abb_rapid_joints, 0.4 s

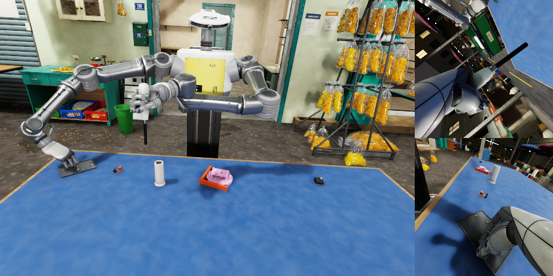R joints 49 74 -78 52 143 -79 -92, 479 -606 9, -30 7 -95, 35 94 -4, 0, tips 19 45 122, 20 56 123, 7 49 68, -11 46 61. L joints 74 22 -69 97 -1 -45 -15, 726 -182 396, 99 -9 -5, 9 99 13, 0, tips 19 -51 133, 17 -64 134, 7 -41 79, -10 -37 73. Torso joints 708. Base. Camera 1391 39 628, -90 -1 -43, -3 100 5
T_ROB_R: MoveAbsJ [48.8,74.0,-77.9,52.2,143.1,-78.6,-92.3], vmax, fine, tool0;
T_ROB_R: g_MoveTo 0.0;
T_ROB_R: Set_thumb [18.7,44.6,122.3];
T_ROB_R: Set_index [19.8,56.0,123.2];
T_ROB_R: Set_middle [7.5,48.7,67.7];
T_ROB_R: Set_ring [-10.7,46.3,60.7];
T_ROB_L: MoveAbsJ [74.5,22.4,-69.5,96.9,-0.7,-45.5,-14.8], vmax, fine, tool0;
T_ROB_L: g_MoveTo 0.0;
T_ROB_L: Set_thumb [18.6,-50.7,133.3];
T_ROB_L: Set_index [17.1,-64.1,134.0];
T_ROB_L: Set_middle [7.0,-41.1,78.7];
T_ROB_L: Set_ring [-9.6,-36.7,73.3];
Set_torso [708.5];
Set_base [0.0,0.0,0.0];

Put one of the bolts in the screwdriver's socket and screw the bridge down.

T_ROB_R: MoveAbsJ [50.1,73.9,-76.9,54.9,144.4,-77.9,-86.4], vmax, fine, tool0;
T_ROB_R: Set_thumb [18.7,53.2,118.4];
T_ROB_R: Set_index [21.0,49.1,119.3];
T_ROB_R: Set_middle [7.4,48.7,67.6];
T_ROB_R: Set_ring [-11.1,46.0,61.0];
T_ROB_L: MoveAbsJ [74.6,22.5,-69.5,97.0,-0.2,-45.6,-14.8], vmax, fine, tool0;
T_ROB_L: g_MoveTo 0.1;
T_ROB_L: Set_thumb [18.6,-53.4,132.1];
T_ROB_L: Set_index [17.5,-62.3,133.8];
T_ROB_L: Set_middle [6.9,-42.8,75.2];
T_ROB_L: Set_ring [-9.9,-40.7,66.5];
